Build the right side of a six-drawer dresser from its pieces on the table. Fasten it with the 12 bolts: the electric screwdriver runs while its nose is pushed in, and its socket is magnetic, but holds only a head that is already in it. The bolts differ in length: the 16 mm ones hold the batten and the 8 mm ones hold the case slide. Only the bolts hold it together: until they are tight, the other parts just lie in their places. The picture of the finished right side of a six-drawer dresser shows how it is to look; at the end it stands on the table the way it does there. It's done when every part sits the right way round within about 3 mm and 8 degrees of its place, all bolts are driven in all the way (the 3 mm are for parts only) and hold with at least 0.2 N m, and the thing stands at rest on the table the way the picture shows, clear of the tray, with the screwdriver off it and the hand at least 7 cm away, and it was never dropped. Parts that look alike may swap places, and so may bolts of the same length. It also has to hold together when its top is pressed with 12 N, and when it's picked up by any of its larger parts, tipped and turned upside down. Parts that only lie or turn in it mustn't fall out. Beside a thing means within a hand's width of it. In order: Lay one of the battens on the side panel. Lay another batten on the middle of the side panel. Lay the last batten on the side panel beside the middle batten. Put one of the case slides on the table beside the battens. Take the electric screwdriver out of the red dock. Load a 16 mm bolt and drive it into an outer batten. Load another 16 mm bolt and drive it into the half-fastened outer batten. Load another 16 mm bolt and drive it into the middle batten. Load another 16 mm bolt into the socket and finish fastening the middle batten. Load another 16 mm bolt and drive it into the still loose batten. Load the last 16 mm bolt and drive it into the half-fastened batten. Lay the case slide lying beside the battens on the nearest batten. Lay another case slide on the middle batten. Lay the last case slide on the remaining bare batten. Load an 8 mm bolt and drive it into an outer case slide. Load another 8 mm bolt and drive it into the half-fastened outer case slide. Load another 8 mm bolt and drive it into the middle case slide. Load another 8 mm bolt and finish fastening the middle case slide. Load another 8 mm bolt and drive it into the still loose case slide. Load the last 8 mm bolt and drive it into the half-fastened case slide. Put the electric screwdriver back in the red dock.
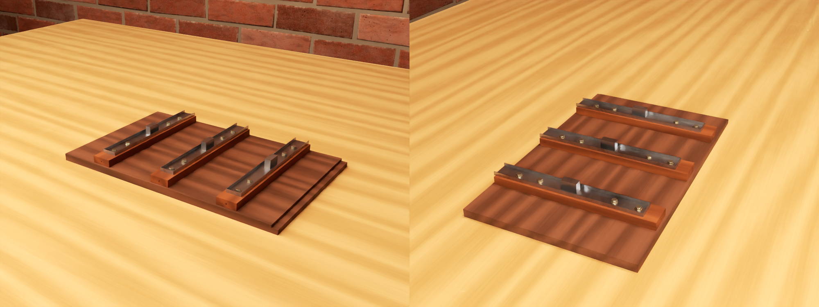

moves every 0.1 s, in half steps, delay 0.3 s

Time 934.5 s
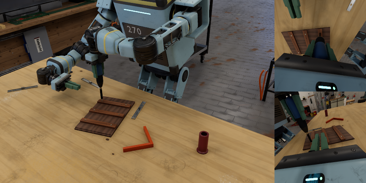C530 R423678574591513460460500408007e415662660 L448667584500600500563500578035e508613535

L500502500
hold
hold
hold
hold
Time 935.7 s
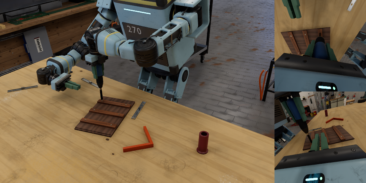C530 R423678574591513460460500408007e415661660 L448668584501600500563499578035e508616535

L500512500
L500512500
hold
hold
hold
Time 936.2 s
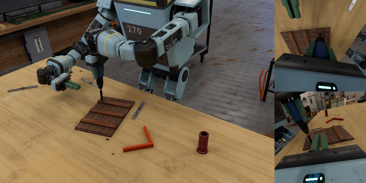C530 R423678574591513460460500408007e415661660 L448670584501600500563499578035e508617536

hold
L500508500e504520502
hold
hold
hold
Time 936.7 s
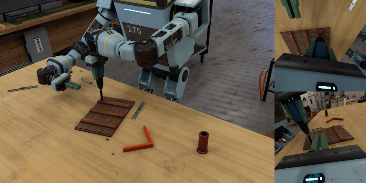C530 R423678575591513460460500408007e415661660 L448670584501600500563499578035e508619536

hold
hold
L500508500
hold
hold
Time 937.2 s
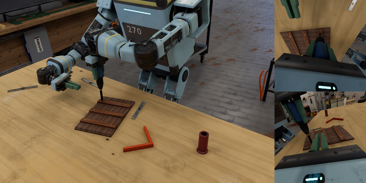C530 R423678574591513460460500408007e415662660 L448670584501600500563499578035e509619536

hold
hold
L500508500
R500500500500500500493
R502498498500500502500
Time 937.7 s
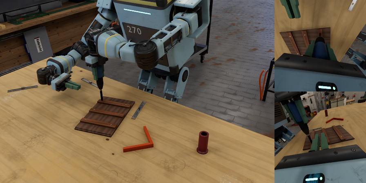C530 R423678574591513460460500408007e415662660 L448670584501600500563499578035e509620536

R504494496
R510496490502502506500
R518504480506502512500 L500508500
R528514470510500520500
R535526461512500526500e508500478
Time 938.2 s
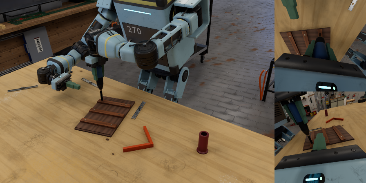C530 R424677574591514460460500408000e415662661 L448670584501600500563499578035e509620536

R541536455512500530500
R545544451512500530500 L500508500
R543544451512500530500
R541544453514502532500
R539542453514502532500
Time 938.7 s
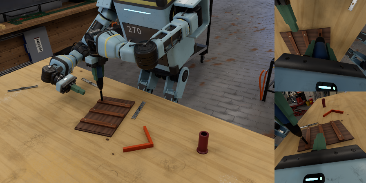C530 R432683565586534462460500408000e417661656 L448670584501600500562499578035e509620536

R539540453512500530500
R533538458510500526500 L500508500
R526540470508502522500
R518538482506502514500
R508534492504500508500
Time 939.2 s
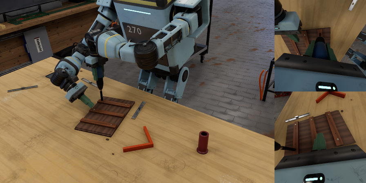C530 R444695551571563469460499408000e420659643 L448671584501600500562499578035e509620536

R502528496 L500508500
R500522498
R500514500
R500508500
hold
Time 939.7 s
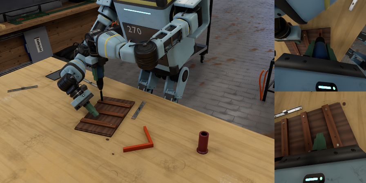C530 R447704547564571471459499409000e423659639 L448671584501600500562499578035e509620536

R500510500 L500508500
hold
hold
hold
hold
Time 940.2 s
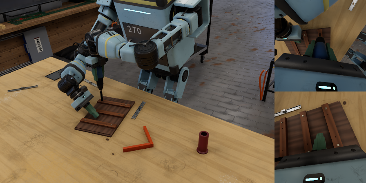C530 R447705547565571471459499409000e423659639 L448671584501600500562500578035e509620536

L500508500
hold
hold
hold
hold
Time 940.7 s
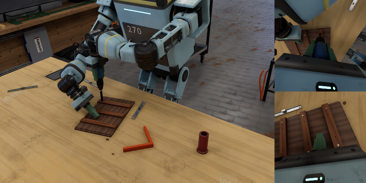C530 R447705547565571471459499409000e423659639 L448671584501600500562500578035e509620536

hold
hold
L498508500
hold
hold
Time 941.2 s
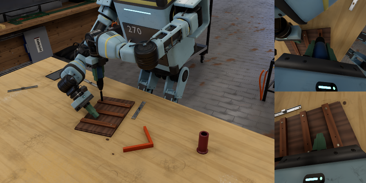C530 R447705547565571471459499409000e423659639 L448671584501600500562500578035e509620536

hold
L500506500502502502500
L500508500
hold
hold
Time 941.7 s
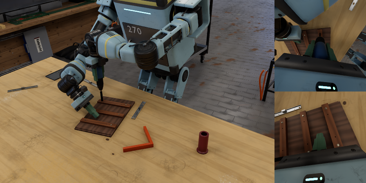C530 R447705547565571471459499409000e423659639 L448671584501600500562500578035e509620536

hold
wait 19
L498504500
L498502500
L498498500
L498494500
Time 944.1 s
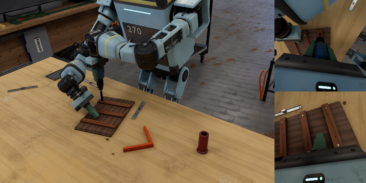C530 R447705547565571471459499409000e423659639 L448671584501600500563500578035e509620536

L500490500
L500486500
L498484500
L500492498
hold
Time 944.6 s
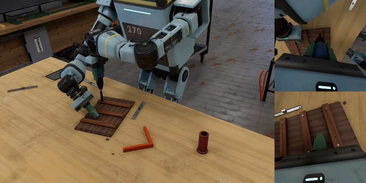C530 R447705547565571471460499409000e423659639 L448670584500600500563500578035e509619536

hold
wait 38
L500496498
L500488500
R500508500500500502540 L500480498
R500498500500500502540 L504468492
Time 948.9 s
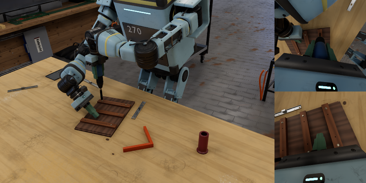C530 R447705547565571471460499409000e423659639 L448668584500600501563500578035e509619536

R500484500500500502540 L514460482
R502464506498496504533 L528460466
R504450514494490510500e486496514 L537466453
R510450528490480518500 L547474439
R513456542486472524500 L553478431
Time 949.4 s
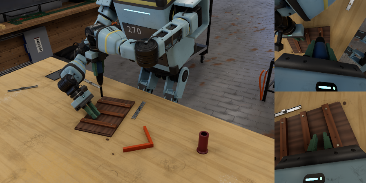C530 R447702547564571471460499408035e421659640 L450661581500600501563500578035e512615532

R519468548484464530500 L555484429
R525482548482458534500 L555486431e571486461
R531488546483454536500 L555488431
R537492545486454534500 L557488429
R545496537488452532500 L557486427
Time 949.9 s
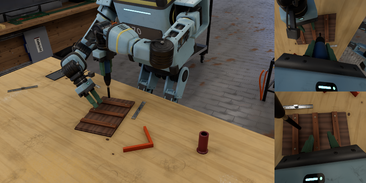C530 R450691555555580475481483403046e417658645 L462655565500600501563500578035e526613522

R554502531490450532500 L557486427
R562504525492450532500e516494466 L557488429
R566506521494448530500 L557488429
R572510515496448530500 L557486429
R576516511498448528500 L559488427
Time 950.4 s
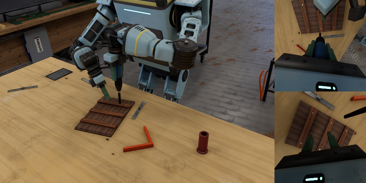C530 R463690567533593485537472411046e415655643 L479652543500600501563499578035e551610513

R582518505502448526500 L559486427e572482499
R584520499504450524500 L557488429
R580524495504456522500 L551490437498500500500
R568530495504464518500e567494451 L543492449
R550532497502474512500 L531492464
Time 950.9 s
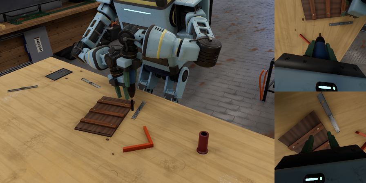C530 R482693569514599494577485438046e423653629 L493649525500600501563499578035e568607512

R532532496502484506500 L518492478
R514524498 L506494490
R506518502500498500500
hold
R500502500
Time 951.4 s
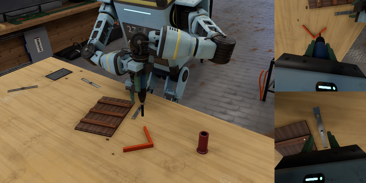C530 R498702567500600500594500465046e439651617 L503647512500600500563500578035e579605513

hold
hold
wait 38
R500500500500500500467
R500502498
R500504494
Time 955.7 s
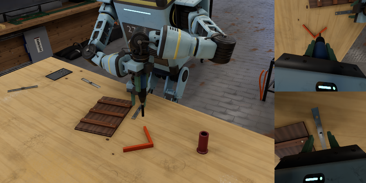C530 R499703568500600499594499465046e439651617 L503647512500600500563500578035e579605513

R500506494
R500506494
R500506496
R500506496
R500508498
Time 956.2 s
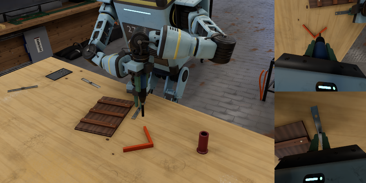C530 R499704567500600500594500465013e439651617 L503647512500600500563500578035e579605513

R500508498
R500508500
R500506500500500502500
R498506500
hold
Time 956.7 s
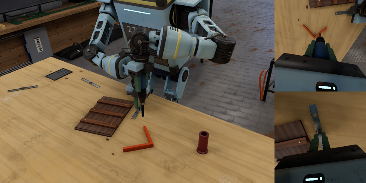C530 R499706566500600500594499465013e440652617 L503647512500600500563500578035e579605513

R498504500
hold
R500504500
R500504500
R502504502
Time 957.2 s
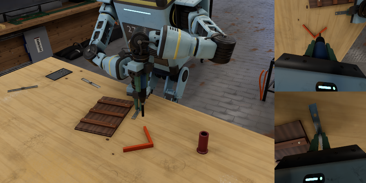C530 R498708566499600500594500465013e440652616 L503647512500600500563500578035e579605513

R500500500
hold
R500500500
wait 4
R502496500
R502496502500500500487
hold
R498500500
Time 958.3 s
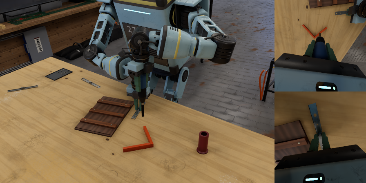C530 R498708566499600500594500465013e440652616 L503647512500600500563500578035e579605513

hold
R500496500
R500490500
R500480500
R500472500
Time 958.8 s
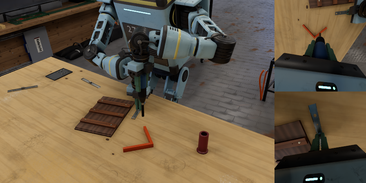C530 R499707566499600500594500465007e440651616 L503647512500600500563500578035e579605513

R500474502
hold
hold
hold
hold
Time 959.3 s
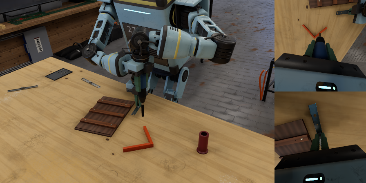C530 R498702566500600500594500465008e439650615 L503647512500600500563500578035e579605513

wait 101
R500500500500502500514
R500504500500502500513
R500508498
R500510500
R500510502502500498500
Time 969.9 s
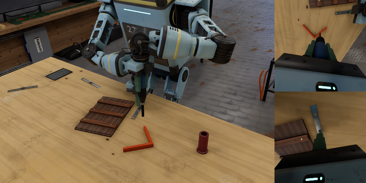C530 R498702566499600500594500465000e439650615 L503647512500600500563500578035e579605513

R500510502
R500510500
R500510500
R500510500
R500510502
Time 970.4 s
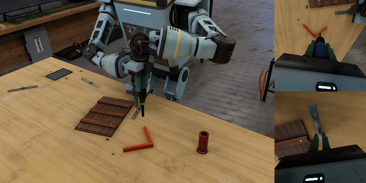C530 R498704566500600501593500464013e440650616 L503647512500600500563500578035e579605513

R500508502
R500506500
R498504500
R500502500
R500504500
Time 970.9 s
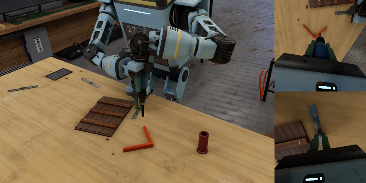C530 R498707566500600501593500464013e440651616 L503647512500600500563500578035e579605513

hold
R500504500
R500500500
hold
hold
hold
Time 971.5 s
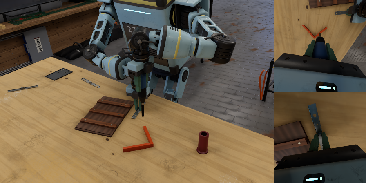C530 R498708566500600501593500464013e440651616 L503647512500600500563500578035e579605513

hold
hold
R500498500
R500496500
R500496500500500500487
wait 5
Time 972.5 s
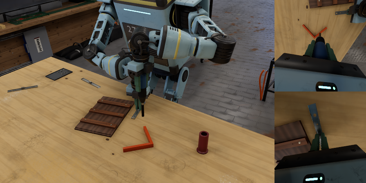C530 R498707566500600501593500464007e440651616 L503647512500600500563500578035e579605513

R500496500
R500490500
R500482502
R500474502
R500476500
R500488500
hold
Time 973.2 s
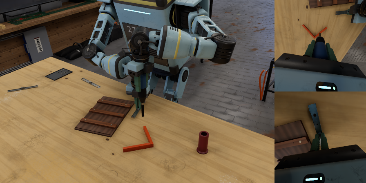C530 R498704566500600501593500464007e439650615 L503647512500600500563500578035e579605513

hold
hold
hold
hold
R500498500
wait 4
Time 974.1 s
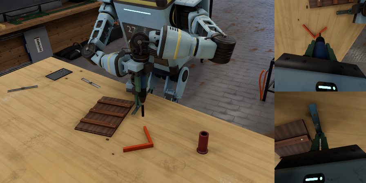C530 R498702566500600501593500464007e439649615 L503647512500600500563500578035e579605513

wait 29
R500496500
R498488500500502500500
R494480504500510500500
R488474508500524500500
R478476512500538500500
R468480516500552500500e470500514
R462486519500564502500e460490513
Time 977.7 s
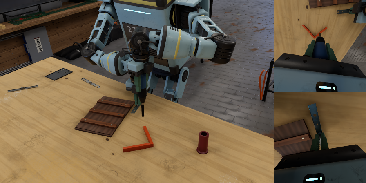C530 R497699566500600500591500459007e437649615 L503647512500600500563500578035e579605513

R460492521500568502500e460490517
R460496521500568500500e460492519
R462496521500570500500e462496521
R460496521500570500500
R458494521500570500500e464496527
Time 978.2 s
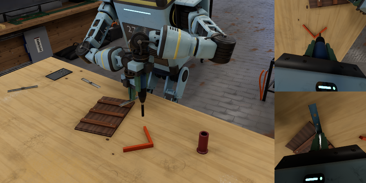C530 R489695571500600500562500421007e430648619 L503647512500600500563500578035e579605513

R460496521500568500500
R462498519500566500500e468494524
R468506518502556500500e470492520
R476508512500542500500
R486512508500526500500
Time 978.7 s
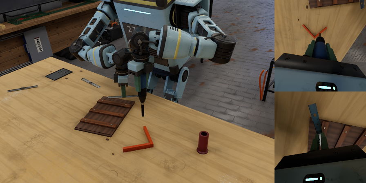C530 R477693577500600500494500400007e418647628 L503647512500600500563500578035e579605513

R494512506500512500500
R496508502
hold
R500502500500500500500
hold
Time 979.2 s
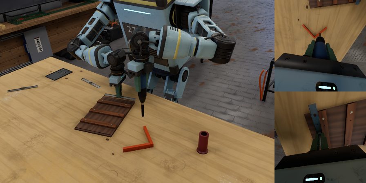C530 R473696580500600500467500406007e416648632 L503647512500600500563500578035e579605513

hold
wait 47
R498500500
R496502498
R492504494
R488508492500502500500
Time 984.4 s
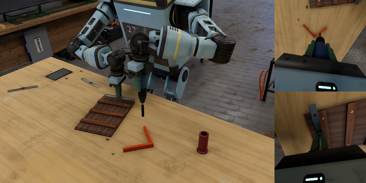C530 R472696580500600500467500406007e416648632 L503647512500600500563500578035e579605513

R484510490
R480512490
R482512492
R486512494
R492510496
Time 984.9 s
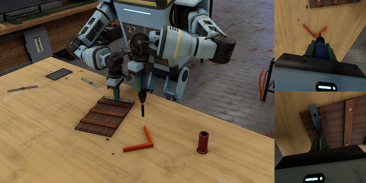C530 R469699578500600500466500406007e415648633 L503647512500600500563500578035e579605513

R496508498
R498504500
R498502502
R500502502
hold
